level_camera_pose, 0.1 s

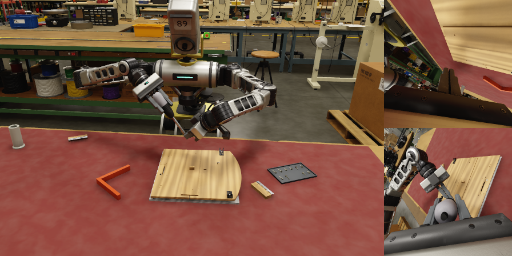R -95 408 1066, 68 60 -42, -73 46 -52, 33. L -13 519 1058, -55 65 53, -49 26 -83, 2. Base. Camera 628, 0 42 91, 100 0 0
R476602517568560458427546448033 L497630514445565553451526417002 B500500500

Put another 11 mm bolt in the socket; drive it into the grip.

R476602517568560457427546448023 L497630514445565553451526417000
